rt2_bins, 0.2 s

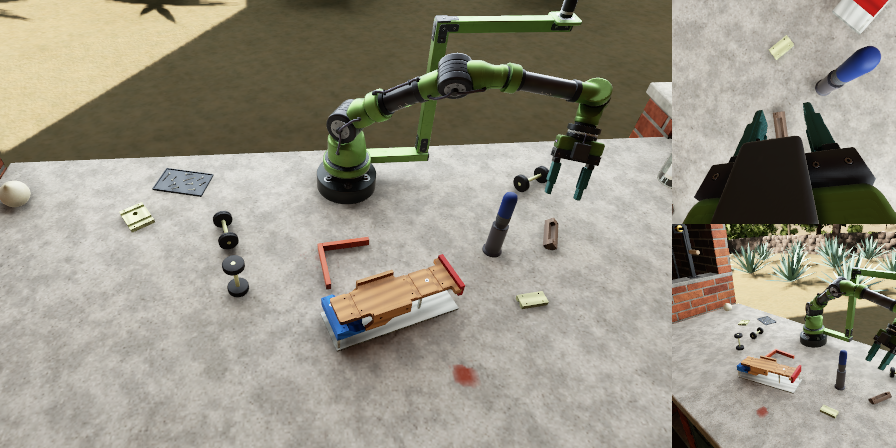R 267 476 943, 47 -22 -86, -37 -93 3, 54. Camera 1060 -115 1685, -70 6 -71, 7 100 1

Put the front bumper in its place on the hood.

0 111 146 102 127 122 125 109
